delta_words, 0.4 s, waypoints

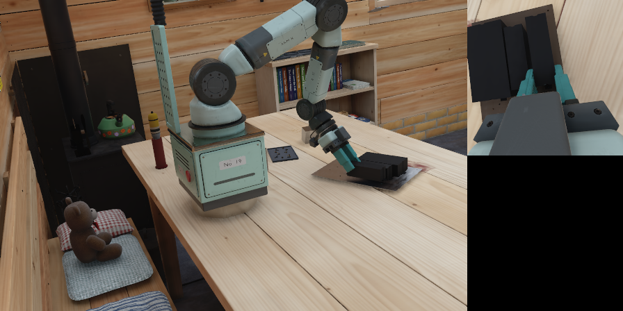R 306 570 1434, 46 78 -41, -67 0 -74, 33. Camera 622, -4 33 94, 99 11 0

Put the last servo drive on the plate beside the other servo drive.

R down 4 tipaway 0 close 33
